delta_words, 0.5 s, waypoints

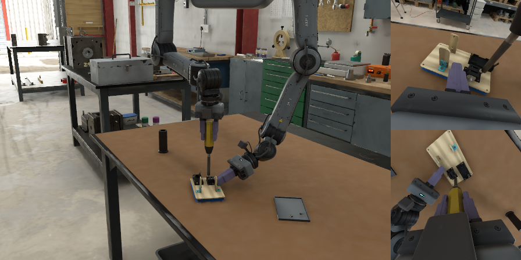R 52 406 1251, 0 100 1, -97 0 24, 32. L 87 557 1202, -84 42 -35, -39 0 92, 0. Base. Camera 594, 0 29 96, 100 -1 0

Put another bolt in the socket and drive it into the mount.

R left 1 down 1 near 3 tipaway 0 close 32 L down 4 near 1 B500500500
